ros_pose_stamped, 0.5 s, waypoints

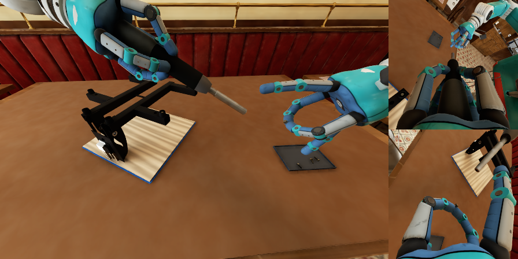R 375 -111 959, 0 71 -71, 100 0 -1, 0, tips 0 -5 110, 87 0 115, 0 5 111, -87 0 116. L 365 106 1059, 2 -89 -46, 0 -46 89, 22, tips 0 17 123, 17 0 123, 0 -18 122, -18 0 123. Base. Head 12 42. Camera 158 18 1115, 73 16 -67, 21 -98 0
right_pose: {position: {x: 0.3747, y: -0.1107, z: 0.9588}, orientation: {x: -0.654, y: -0.652, z: -0.269, w: 0.273}}
right_gripper: {position: 0.0000}
right_thumb: {thumb_x: 0.0000, thumb_y: -0.0053, thumb_z: 0.1105}
right_index: {index_x: 0.0873, index_y: 0.0000, index_z: 0.1153}
right_middle: {middle_x: 0.0000, middle_y: 0.0049, middle_z: 0.1107}
right_ring: {ring_x: -0.0870, ring_y: 0.0000, ring_z: 0.1158}
left_pose: {position: {x: 0.3652, y: 0.1063, z: 1.0592}, orientation: {x: 0.853, y: 0.003, z: 0.007, w: 0.521}}
left_gripper: {position: 0.0219}
left_thumb: {thumb_x: 0.0000, thumb_y: 0.0170, thumb_z: 0.1226}
left_index: {index_x: 0.0172, index_y: 0.0000, index_z: 0.1230}
left_middle: {middle_x: 0.0000, middle_y: -0.0183, middle_z: 0.1220}
left_ring: {ring_x: -0.0178, ring_y: 0.0000, ring_z: 0.1230}
base: {forward: 0.0000, left: 0.0000, turn_left: 0.000}
head: {pan: 0.211, tilt: 0.733}

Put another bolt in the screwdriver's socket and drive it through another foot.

right_pose: {position: {x: 0.3746, y: -0.1107, z: 0.9589}, orientation: {x: -0.654, y: -0.652, z: -0.269, w: 0.273}}
right_thumb: {thumb_x: 0.0000, thumb_y: -0.0023, thumb_z: 0.1084}
right_index: {index_x: 0.0870, index_y: 0.0000, index_z: 0.1149}
right_middle: {middle_x: 0.0000, middle_y: 0.0002, middle_z: 0.1073}
right_ring: {ring_x: -0.0861, ring_y: 0.0000, ring_z: 0.1159}
left_pose: {position: {x: 0.3666, y: 0.0989, z: 1.0593}, orientation: {x: 0.852, y: -0.031, z: 0.027, w: 0.521}}
left_gripper: {position: 0.0070}
left_thumb: {thumb_x: 0.0000, thumb_y: -0.0139, thumb_z: 0.0996}
left_index: {index_x: -0.0238, index_y: 0.0030, index_z: 0.0870}
left_middle: {middle_x: -0.0020, middle_y: 0.0207, middle_z: 0.0910}
left_ring: {ring_x: 0.0242, ring_y: 0.0020, ring_z: 0.0860}
head: {pan: 0.213, tilt: 0.732}
